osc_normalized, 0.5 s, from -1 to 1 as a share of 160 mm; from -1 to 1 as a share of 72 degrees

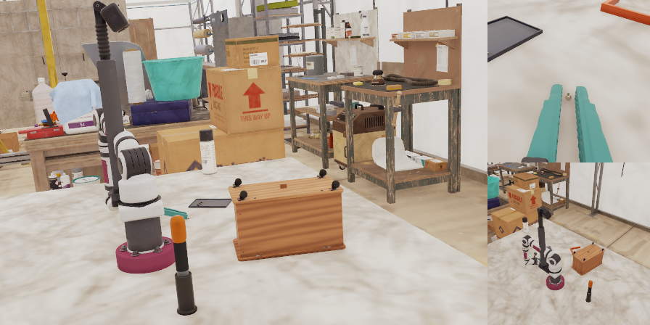R 155 321 17, 93 2 -38, 3 -100 1, 14. Camera -60 -1504 608, 23 95 -22, 96 -25 -8

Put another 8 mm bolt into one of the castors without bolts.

[0.021, -0.006, -0.034, 0.000, 0.000, 0.012, 0.58]
